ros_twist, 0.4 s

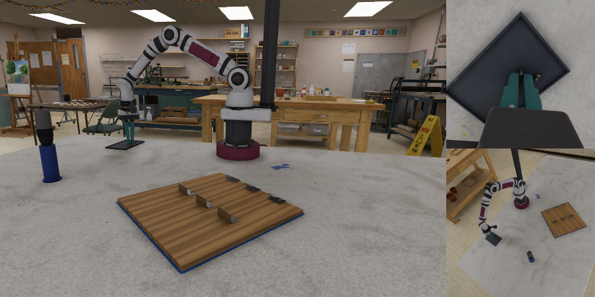R -36 -483 17, -4 -3 -100, -63 78 0, 6. Camera 1015 151 295, -95 -20 -26, -21 98 2

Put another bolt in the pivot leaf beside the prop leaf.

twist: {linear: {x: 0.010, y: 0.002, z: 0.038}, angular: {x: 0.01, y: 0.01, z: 0.04}}
gripper: {position: 0.006}
